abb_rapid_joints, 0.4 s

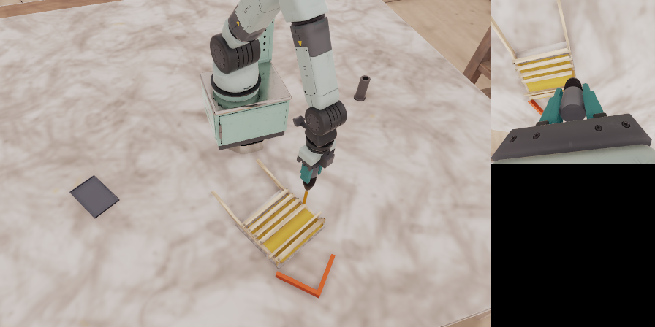R joints -17 28 0 124 0 29 -7, 372 80 196, -1 -1 -100, -40 91 0, 36. Camera 901 -280 1010, -59 19 -78, 30 95 0
MoveAbsJ [-16.8,27.8,-0.3,123.7,0.0,29.2,-7.4], vmax, fine, tool0;
g_MoveTo 35.9;

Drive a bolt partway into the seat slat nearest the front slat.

MoveAbsJ [-16.5,28.3,0.0,123.9,0.3,28.5,-7.7], vmax, fine, tool0;
g_MoveTo 0.2;
